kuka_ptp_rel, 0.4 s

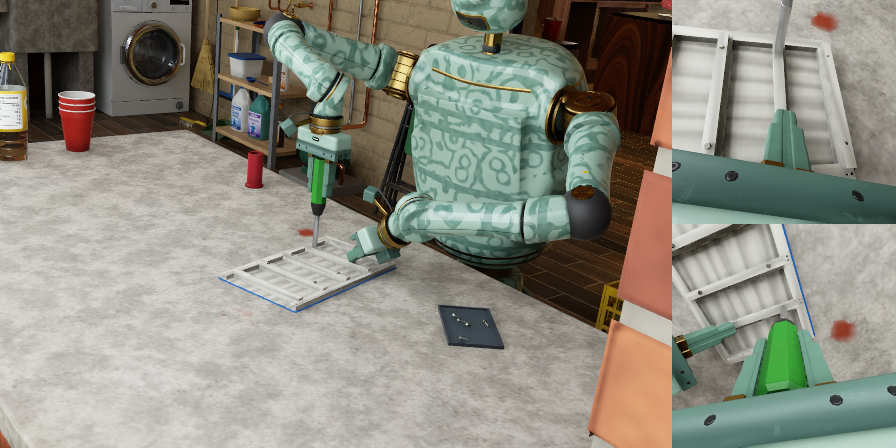R joints 124 31 -110 109 -103 91 -134, 484 -119 905, 0 0 -100, 0 -100 0, 31. L joints 83 35 -92 102 -88 43 -57, 474 -17 791, -6 -76 -64, -100 9 -1, 0. Torso joints 211. Base. Camera 1642 1023 1415, -69 -64 -34, -70 70 9

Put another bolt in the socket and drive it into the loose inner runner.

R: PTP_REL {A1 -0.25, A2 -0.08, A3 -0.07, A4 -0.04, A5 -0.16, A6 -0.20, A7 0.16}
R: GRIP(20.7)
